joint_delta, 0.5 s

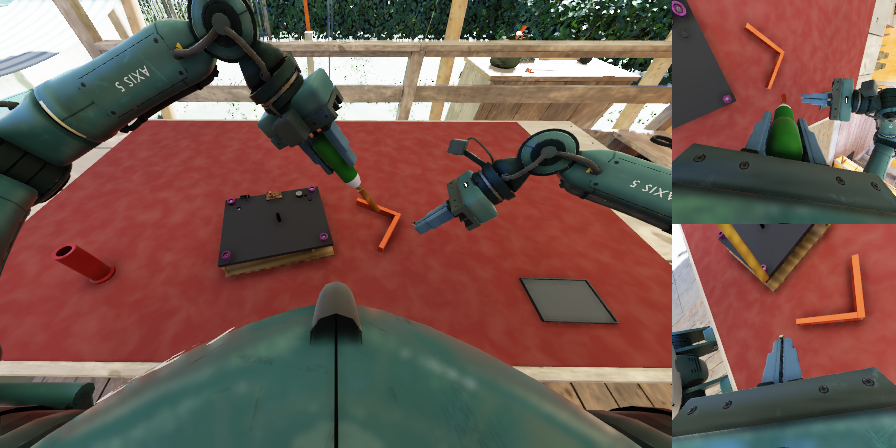R joints 71 68 -75 117 -70 64 -25, 392 -173 129, 0 61 -79, 92 -31 -24, 2. L joints 88 32 -68 106 -77 77 59, 422 -4 260, 1 -57 -82, -26 -79 55, 34. Torso joints 313. Base. Head 0 50. Camera 106 0 476, 64 0 -77, 0 -100 0

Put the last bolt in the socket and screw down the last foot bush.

R464394516448494430294498 L496502499503497496499467 T504 B500500500 E500500
